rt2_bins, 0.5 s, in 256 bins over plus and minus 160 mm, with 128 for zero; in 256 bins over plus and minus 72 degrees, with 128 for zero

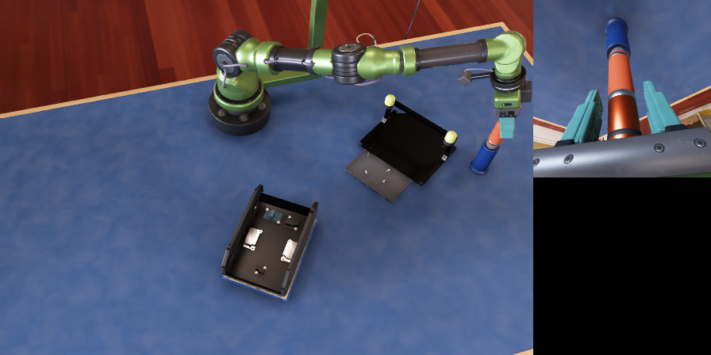R 345 558 178, 18 30 -94, -85 53 0, 52. Camera 962 -178 1086, -55 15 -82, 26 97 0

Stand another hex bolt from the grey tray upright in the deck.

0 125 125 154 128 128 128 113
